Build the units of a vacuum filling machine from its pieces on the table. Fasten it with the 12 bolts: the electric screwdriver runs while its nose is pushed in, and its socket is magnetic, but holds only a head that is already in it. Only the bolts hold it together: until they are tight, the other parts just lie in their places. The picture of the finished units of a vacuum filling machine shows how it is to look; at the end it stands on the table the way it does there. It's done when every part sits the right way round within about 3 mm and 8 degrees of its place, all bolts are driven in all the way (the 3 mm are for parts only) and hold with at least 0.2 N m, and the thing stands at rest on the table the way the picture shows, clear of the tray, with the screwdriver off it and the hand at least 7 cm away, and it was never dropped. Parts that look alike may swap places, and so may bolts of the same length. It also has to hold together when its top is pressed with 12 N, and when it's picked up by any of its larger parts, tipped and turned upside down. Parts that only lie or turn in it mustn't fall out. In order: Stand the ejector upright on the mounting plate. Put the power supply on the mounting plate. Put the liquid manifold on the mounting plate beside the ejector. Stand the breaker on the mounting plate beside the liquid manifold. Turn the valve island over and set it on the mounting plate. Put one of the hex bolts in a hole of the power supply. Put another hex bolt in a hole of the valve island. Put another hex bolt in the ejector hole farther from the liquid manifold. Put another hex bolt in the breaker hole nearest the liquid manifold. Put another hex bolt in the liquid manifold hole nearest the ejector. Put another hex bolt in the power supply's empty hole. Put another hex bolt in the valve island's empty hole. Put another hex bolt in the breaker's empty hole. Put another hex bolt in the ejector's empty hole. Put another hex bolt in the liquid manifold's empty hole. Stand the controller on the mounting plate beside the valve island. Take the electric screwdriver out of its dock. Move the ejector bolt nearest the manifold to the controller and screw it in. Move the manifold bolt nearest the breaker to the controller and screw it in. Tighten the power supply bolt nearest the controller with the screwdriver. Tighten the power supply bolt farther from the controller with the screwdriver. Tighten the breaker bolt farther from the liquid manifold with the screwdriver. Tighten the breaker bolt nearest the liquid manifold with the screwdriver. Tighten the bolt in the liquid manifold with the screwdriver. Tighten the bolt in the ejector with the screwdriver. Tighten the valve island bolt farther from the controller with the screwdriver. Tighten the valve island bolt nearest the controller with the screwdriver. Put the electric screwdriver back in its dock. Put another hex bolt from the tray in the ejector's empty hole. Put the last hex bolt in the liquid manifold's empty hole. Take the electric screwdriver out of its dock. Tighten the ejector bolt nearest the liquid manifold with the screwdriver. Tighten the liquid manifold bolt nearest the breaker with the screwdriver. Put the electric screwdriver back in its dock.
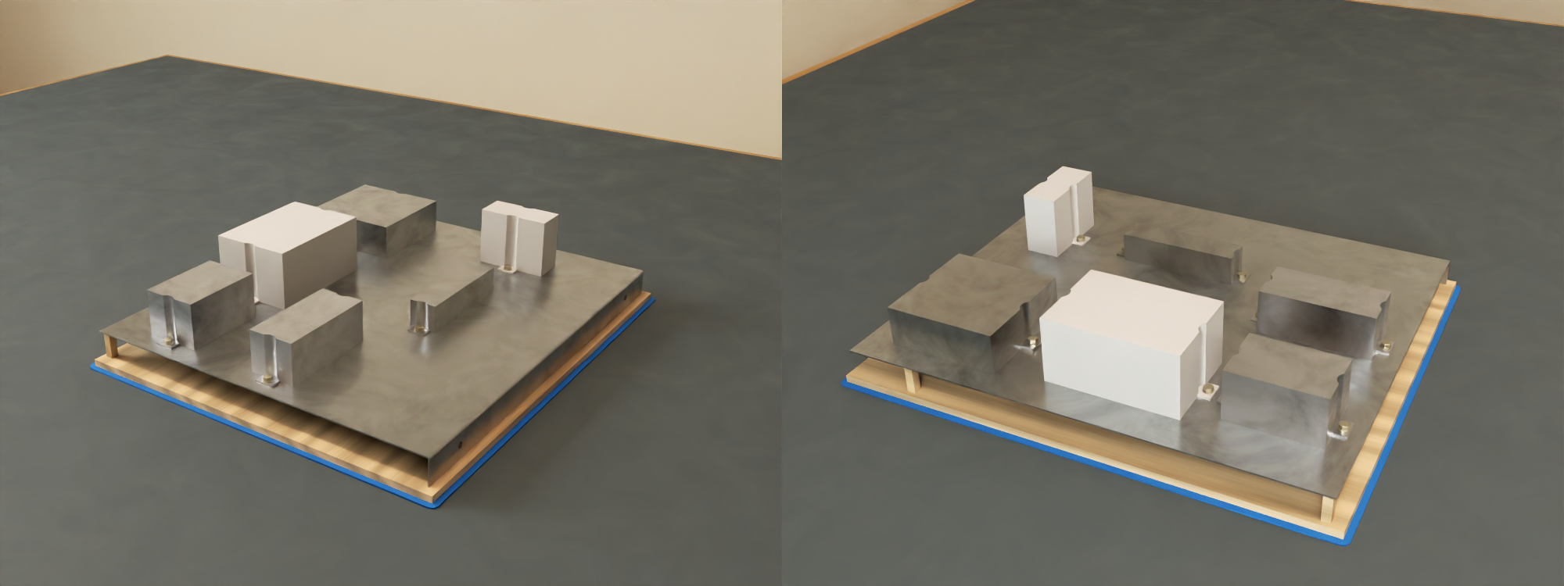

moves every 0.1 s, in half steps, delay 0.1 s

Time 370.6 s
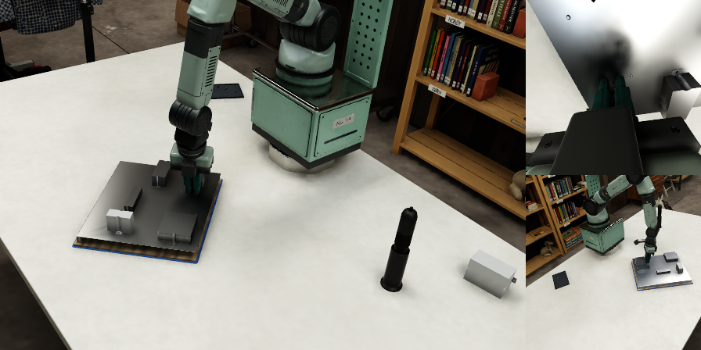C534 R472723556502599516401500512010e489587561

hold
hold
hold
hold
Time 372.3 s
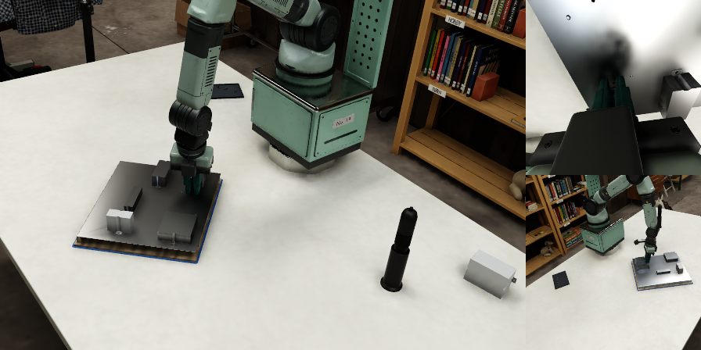C534 R472723556502599516401500512010e489587561

hold
hold
hold
hold
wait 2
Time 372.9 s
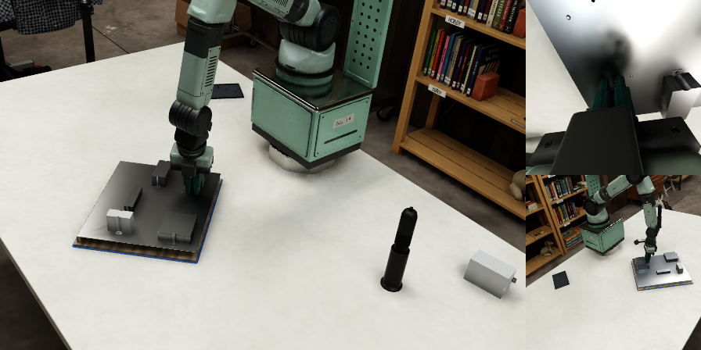C534 R472723556502599516401500512010e489587561

hold
hold
hold
hold
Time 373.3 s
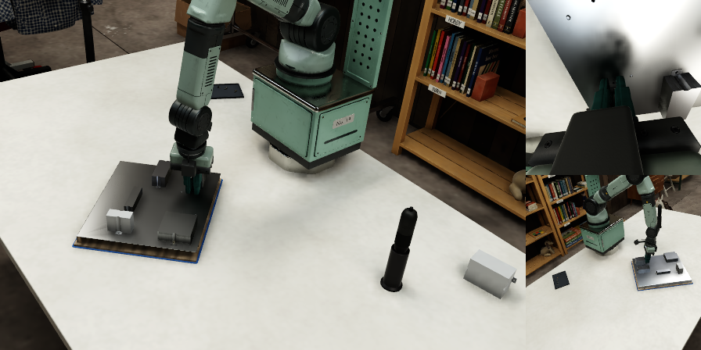C534 R472723556502599516401500512010e489587561

hold
hold
hold
hold
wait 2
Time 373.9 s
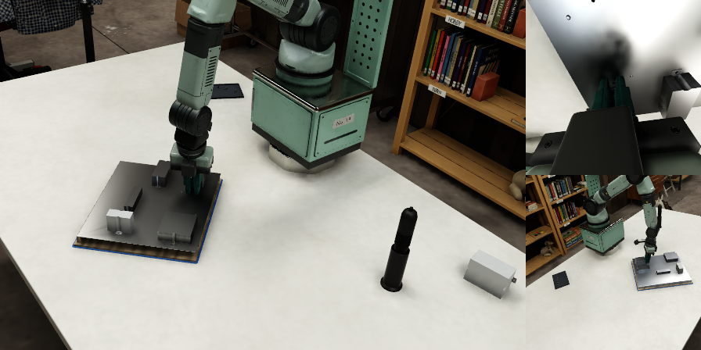C534 R472723556502599516401500512010e489587561

hold
hold
hold
hold
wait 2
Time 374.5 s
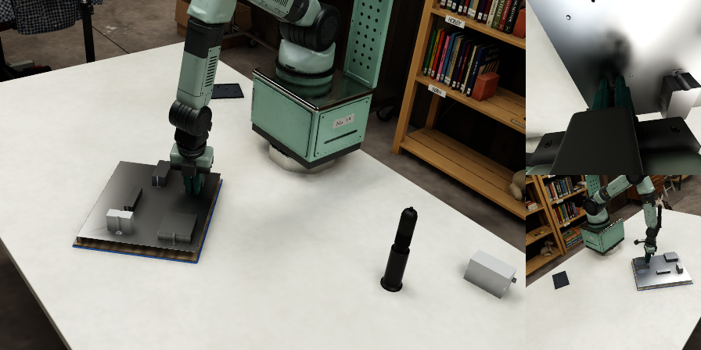C534 R472723556502599516401500512010e489587561

hold
hold
hold
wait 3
R500494498
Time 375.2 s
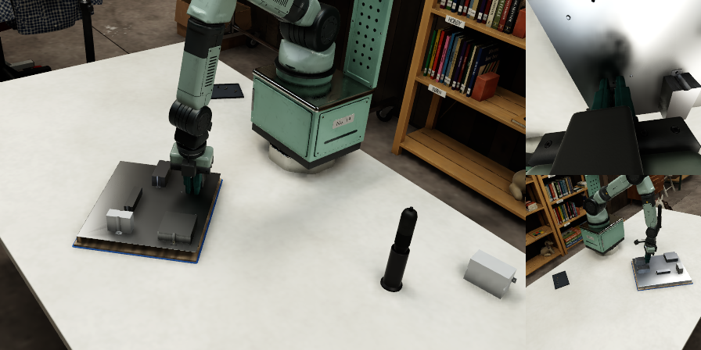C534 R472723556502599516401500512010e489587561

R499484494
R499468492
R497454491
R489450504
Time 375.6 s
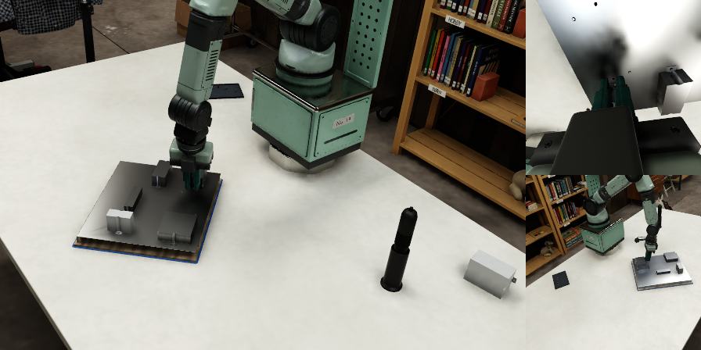C534 R472717554502599516401500512010e491582563

R476452520498502500500
R462466544498504500500
R448486564498504500500
R440500579498504500500
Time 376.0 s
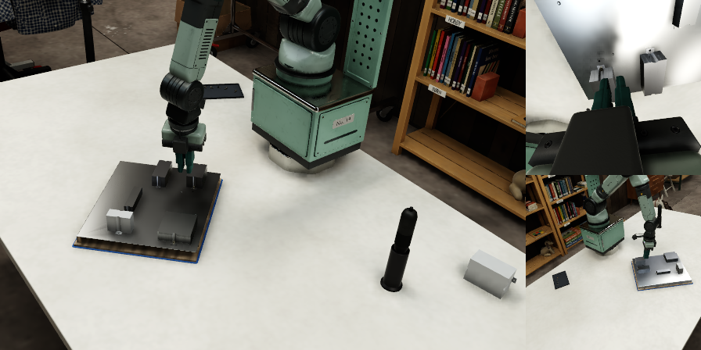C534 R464710563502599515401500515010e487576573

R441504583498504500500
R444504588498502500500
R450504589498500502500
R456504592498496502500
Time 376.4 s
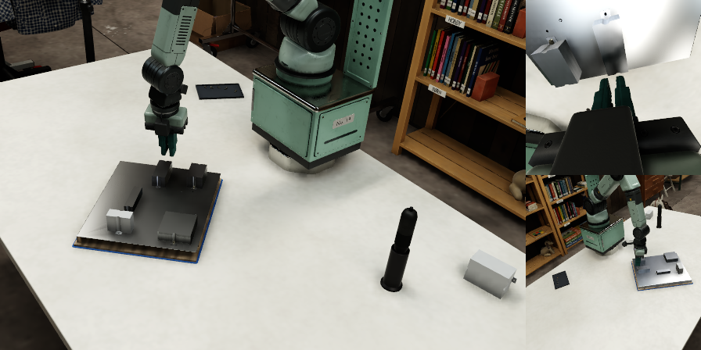C534 R452710582502599513401500516010e478576587

R461504595498494500500
R467502596498494500500
R473502597498494502500
R479502598498492502500
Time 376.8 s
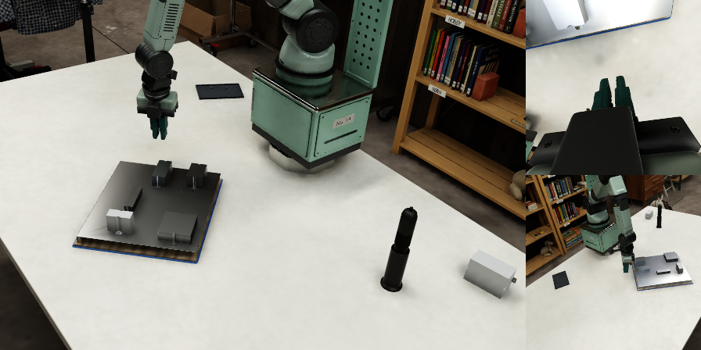C534 R445711603502599511401500511010e471576603

R485502599498490502500
R491502600498490500500
R497502601498490500500
R503504600496492501500
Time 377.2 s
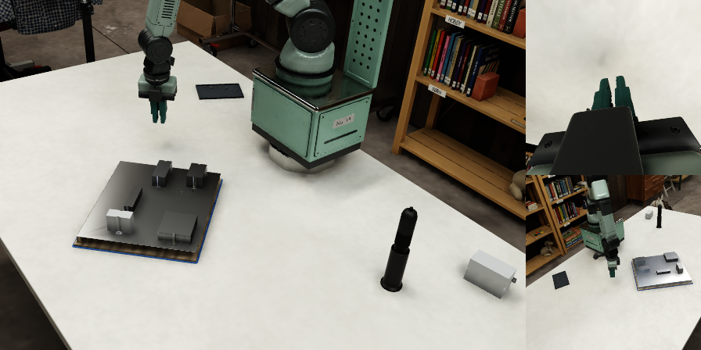C534 R443712625501600509400500504010e469576621

R510504597494492501500
R515502598490492500500
R521502591486492500500
R527502590482492499500
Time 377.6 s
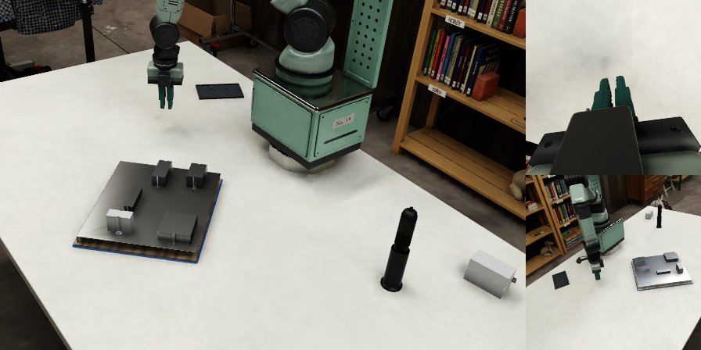C534 R446712645500600501400500498010e473577646

R531502593480494501500
R537502590476496500500
R544502585472498499500
R548502583468502498500
